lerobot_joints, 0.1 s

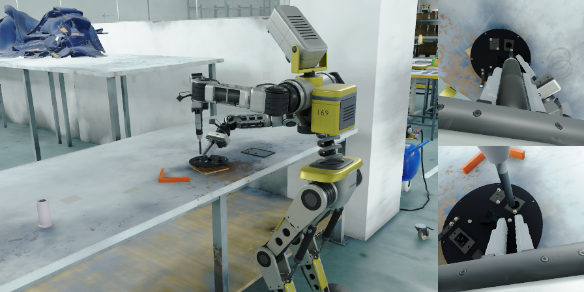R joints 52 14 -57 58 -83 56 -68, 545 44 47, 7 81 -58, 100 -8 1, 14. L joints 94 14 -93 61 -84 91 79, 553 76 189, -1 -1 -100, 53 -85 1, 30. Torso joints 378. Base. Camera -794 1528 649, 62 -73 -27, -77 -64 -3
{"right_j1.pos": 51.8, "right_j2.pos": 13.7, "right_j3.pos": -57.2, "right_j4.pos": 58.4, "right_j5.pos": -83.3, "right_j6.pos": 56.2, "right_j7.pos": -68.0, "right_grip.pos": 13, "left_j1.pos": 94.5, "left_j2.pos": 14.0, "left_j3.pos": -92.9, "left_j4.pos": 61.0, "left_j5.pos": -84.5, "left_j6.pos": 90.5, "left_j7.pos": 79.1, "left_grip.pos": 28, "t1.pos": 377.8, "forward.pos": 0.0, "left.pos": 0.0, "turn_left.pos": 0.0}

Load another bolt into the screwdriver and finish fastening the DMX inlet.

{"right_j1.pos": 53.6, "right_j2.pos": 18.6, "right_j3.pos": -58.8, "right_j4.pos": 66.3, "right_j5.pos": -86.3, "right_j6.pos": 57.2, "right_j7.pos": -66.5, "right_grip.pos": 14, "left_j1.pos": 96.2, "left_j2.pos": 15.5, "left_j3.pos": -92.1, "left_j4.pos": 64.9, "left_j5.pos": -83.5, "left_j6.pos": 92.0, "left_j7.pos": 81.6, "left_grip.pos": 18, "t1.pos": 378.0, "forward.pos": 0.0, "left.pos": 0.0, "turn_left.pos": 0.0}
